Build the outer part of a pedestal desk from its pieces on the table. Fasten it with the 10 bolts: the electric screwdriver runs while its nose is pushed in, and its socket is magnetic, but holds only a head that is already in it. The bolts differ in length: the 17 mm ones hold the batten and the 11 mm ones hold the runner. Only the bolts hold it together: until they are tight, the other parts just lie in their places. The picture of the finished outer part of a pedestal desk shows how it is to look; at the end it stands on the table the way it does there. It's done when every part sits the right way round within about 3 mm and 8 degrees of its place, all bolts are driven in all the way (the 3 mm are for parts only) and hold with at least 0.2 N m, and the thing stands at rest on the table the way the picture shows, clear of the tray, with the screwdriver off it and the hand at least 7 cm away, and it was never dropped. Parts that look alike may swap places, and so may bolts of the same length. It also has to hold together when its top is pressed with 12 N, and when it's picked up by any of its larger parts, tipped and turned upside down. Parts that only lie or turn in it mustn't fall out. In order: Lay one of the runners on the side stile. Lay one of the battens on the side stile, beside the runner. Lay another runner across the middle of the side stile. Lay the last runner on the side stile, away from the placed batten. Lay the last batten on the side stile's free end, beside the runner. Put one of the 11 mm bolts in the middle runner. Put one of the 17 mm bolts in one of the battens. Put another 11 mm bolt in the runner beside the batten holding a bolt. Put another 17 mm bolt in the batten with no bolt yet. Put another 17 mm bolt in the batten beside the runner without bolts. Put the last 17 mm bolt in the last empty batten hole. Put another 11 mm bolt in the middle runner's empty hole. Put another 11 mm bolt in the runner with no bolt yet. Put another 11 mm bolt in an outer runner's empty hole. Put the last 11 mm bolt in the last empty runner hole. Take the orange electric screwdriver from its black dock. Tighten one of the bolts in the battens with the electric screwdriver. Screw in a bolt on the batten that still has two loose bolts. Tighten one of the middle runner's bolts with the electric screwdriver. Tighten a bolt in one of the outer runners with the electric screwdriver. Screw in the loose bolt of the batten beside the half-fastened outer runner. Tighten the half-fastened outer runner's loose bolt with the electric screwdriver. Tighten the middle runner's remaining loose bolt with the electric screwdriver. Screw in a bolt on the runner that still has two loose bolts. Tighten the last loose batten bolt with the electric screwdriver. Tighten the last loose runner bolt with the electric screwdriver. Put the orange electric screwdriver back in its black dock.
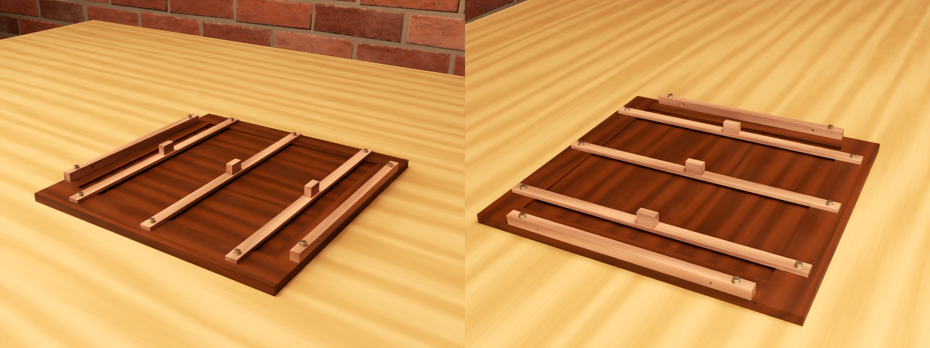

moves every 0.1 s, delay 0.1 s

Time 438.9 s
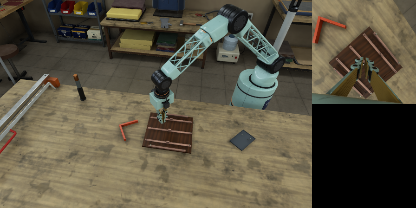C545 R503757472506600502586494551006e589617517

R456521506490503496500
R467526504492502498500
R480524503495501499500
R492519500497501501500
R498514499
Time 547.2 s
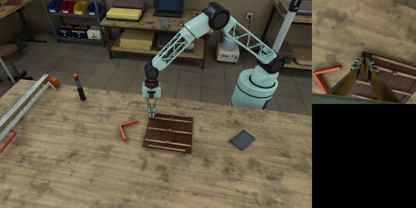C545 R491774500499599484600501499006e581617538

hold
hold
hold
hold
hold
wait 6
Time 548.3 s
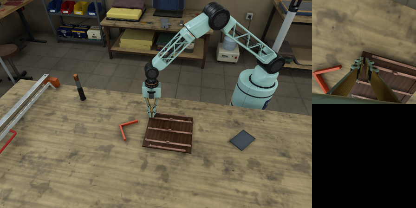C545 R491774500499599484600501499006e581617538

hold
hold
hold
hold
hold
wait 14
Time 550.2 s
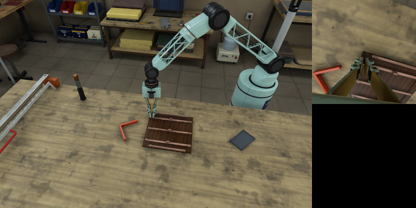C545 R491774500499599484600501499006e581617538

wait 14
R501501500
R501500500500500500508
hold
hold
hold
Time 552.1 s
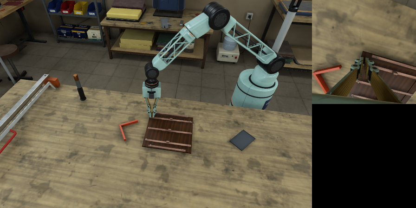C545 R492774500499599484600501498010e581616538

hold
R499498500
R499494500500500500536
R501485501501500500500
R502477502
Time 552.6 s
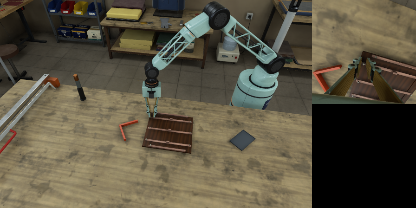C545 R492772500499599484600501498034e582615538

R509474503503500500500
R517478506505500499500
R529486510506500499500
R537494515507500499500
R539499515507500500500
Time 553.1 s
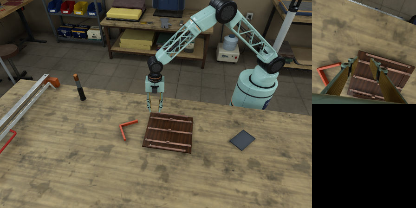C545 R499762503499599490600501498050e590606538

R534502513507500499500
R525504509
R515506505503499498500
R508505502
R503502500502500499500
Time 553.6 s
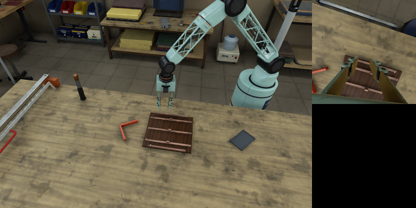C545 R515763509499600498600501499050e598598537

hold
hold
hold
hold
B496498499
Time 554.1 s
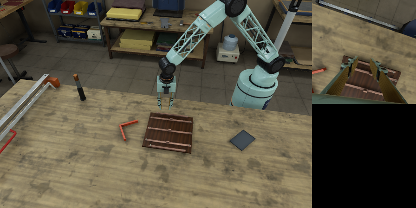C545 R515763509499600500600501499050e598599536

B489493498
B481487497
B474482496
B467477495
B460473493
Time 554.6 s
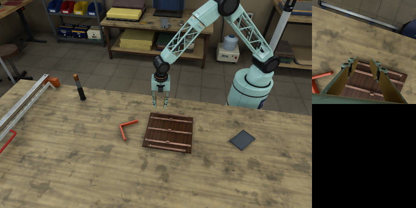C545 R501763514499600500600501497050e584598540

B455470492
B451466491
B448463491
B445460491
B444459491
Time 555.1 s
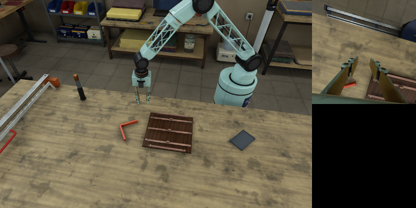C545 R467763526499600500600501494050e551598550

B444459490
B444458490
B446458490
B449460491
R500499500500500500500 B452463491
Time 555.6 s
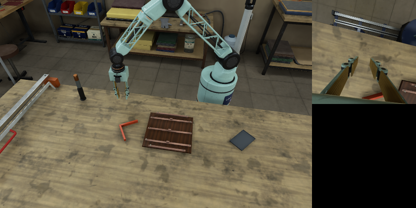C545 R429763540499600499600501491050e513599561

R500500500 B456466492
B462469493
B468473495
B474478496
B480484496
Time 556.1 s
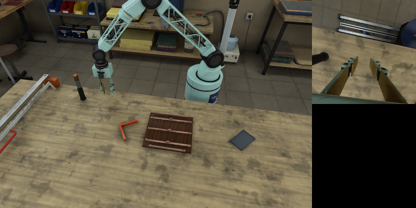C545 R403763549500600499599500488050e488599568

B487490497
hold
hold
hold
hold
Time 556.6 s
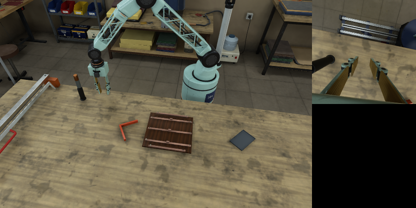C545 R398763551500600499599500488050e483599569

hold
hold
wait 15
R500497500
R500492500
R499482500500500500510
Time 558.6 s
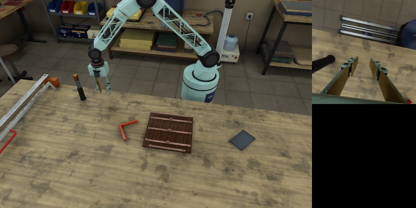C545 R398762551499600500599501488050e484598569

R498471500
R498460500
R498452500500501500500
R497448499
R495448500500501499500
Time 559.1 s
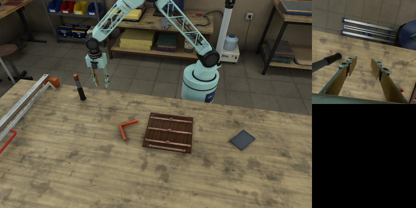C545 R397740551498600499599502487060e494589572

R491450500
R485450500500501499500
R477454498501502499500
R469460498
R461471497500501499500
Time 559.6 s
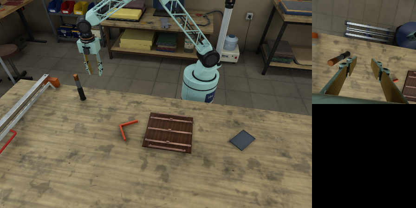C545 R388714550499600500599501484060e496587573

R454482497500501499500
R449493496500501500500
R447502497500502500500
R452511498
R460520497
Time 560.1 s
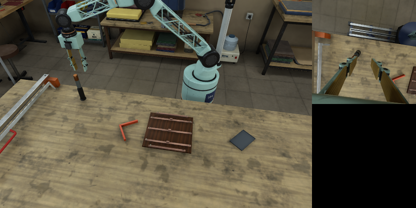C545 R365708549501600500598499482060e480601571

R473528498500501502500
R485536499
R495544501
R500549502
R501550502
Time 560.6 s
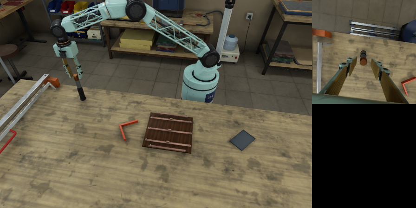C545 R355726549501600500598499481060e468617569

R499542501
R499531500
R499521500
R500512499
R500504500
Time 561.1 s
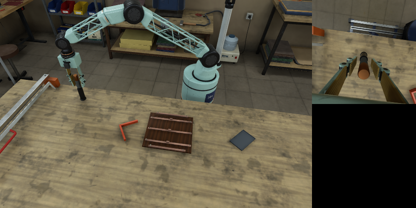C545 R355744549500600500598500481060e464622569

R500501500
hold
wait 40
R500500500500500500460
R500500500500500500460
R500500500500500500460
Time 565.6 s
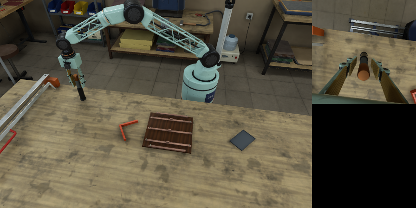C545 R355744549500600500598500481054e465621569

R500500500500500500460
R500500500500500500461
hold
hold
hold
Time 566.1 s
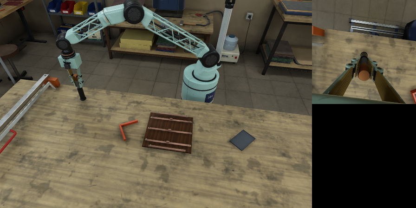C545 R355744549499600500598501481030e465621569

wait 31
R500500500
R500496500
R500491500
R500478500
R499465500
R499454500
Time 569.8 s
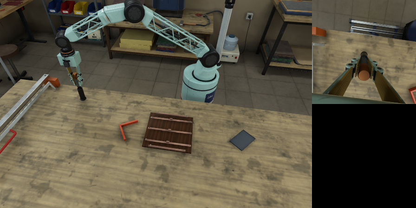C545 R355736549499600500598501481030e467618569

R499452500
R499456500
R500465500
R505478498
R511485497
